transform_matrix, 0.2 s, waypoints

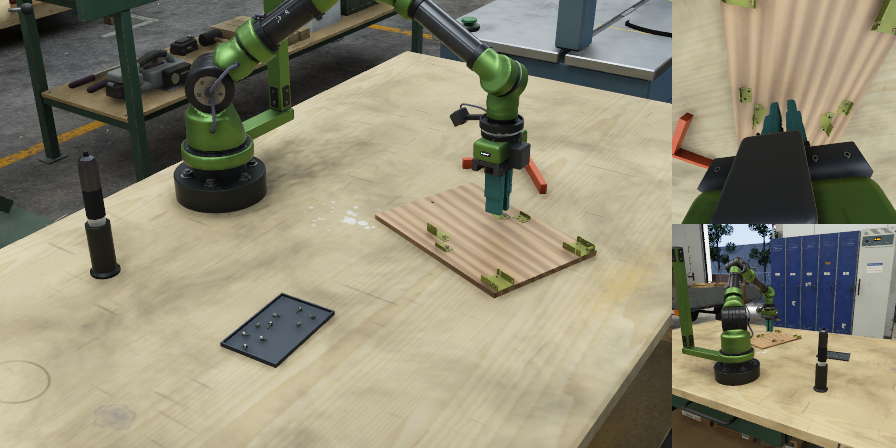R 494 144 818, 3 0 -100, -3 -100 0, 11. Camera 1064 -1059 1503, -53 70 -48, 80 59 -2
matrix: 0.999 -0.031 0.027 0.494 -0.031 -1.000 -0.004 0.144 0.027 0.003 -1.000 0.818; gripper: 0.011

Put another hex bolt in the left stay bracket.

matrix: 0.998 0.030 0.054 0.488 0.030 -1.000 0.002 0.096 0.054 -0.001 -0.999 0.821
